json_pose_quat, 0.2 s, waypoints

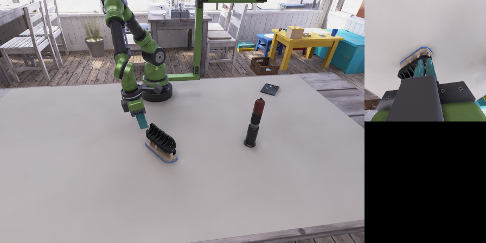R 390 -61 99, -2 18 -98, -99 -14 0, 9. Camera 1067 -12 604, -80 11 -60, 13 99 1
{"arm": {"position": [0.390, -0.061, 0.099], "rotation": [0.060, -0.752, 0.654, 0.065], "gripper": 0.009}}

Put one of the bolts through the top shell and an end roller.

{"arm": {"position": [0.390, -0.060, 0.098], "gripper": 0.000}}
